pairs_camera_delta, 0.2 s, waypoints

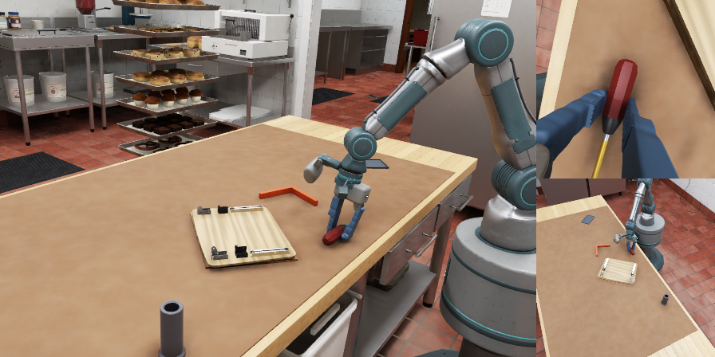R 177 140 1310, -23 92 30, -80 -36 48, 30. Base. Camera 609, 7 -93 -36

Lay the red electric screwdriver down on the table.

position x=+0 y=+0 z=-1 rotation rx=+0.1 ry=+0.1 rz=+0.0 grip=+16
